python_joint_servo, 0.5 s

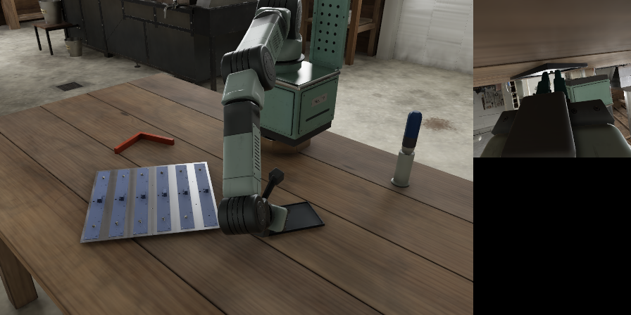R joints -27 92 19 43 -3 101 20, 340 266 21, -80 -25 -55, 29 -96 0, 12. Camera 975 748 609, -63 -61 -48, -70 72 0
arm.servo_j([-0.476, 1.603, 0.328, 0.743, -0.045, 1.771, 0.354])
arm.gripper.move(0.012)

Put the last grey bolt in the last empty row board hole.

arm.servo_j([-0.475, 1.606, 0.328, 0.739, -0.046, 1.771, 0.353])
arm.gripper.move(0.000)
